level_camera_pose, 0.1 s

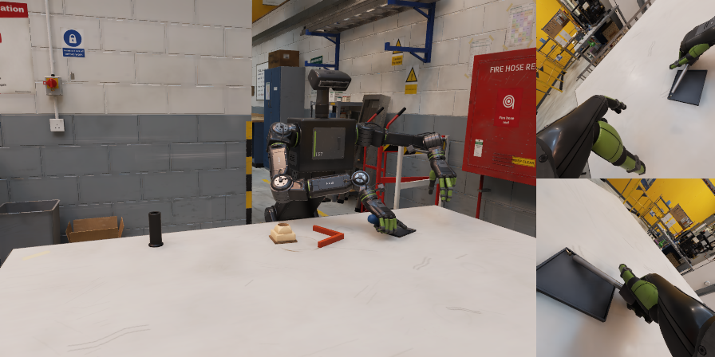R 419 469 1334, -1 99 -15, 57 -12 -81, 0, tips 65 96 79, 21 44 87, 5 39 82, -11 36 77, -29 44 74. L 662 346 1481, 0 100 1, -8 -1 100, 96, tips 15 11 123, 23 -104 125, 6 -104 125, -10 -40 66, -21 -40 60. Base. Camera 468, 0 19 98, 100 -1 0
R605617584499599485557488419000t500500500i500500500m500500500r500500500l500500500 L665586620500600501492499600096t500500500i500500500m500500500r500500500l500500500 B500500500

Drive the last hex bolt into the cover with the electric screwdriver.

R605618584t498500501i500499495m500501494r500500494l500500498 Li501501501m500499499
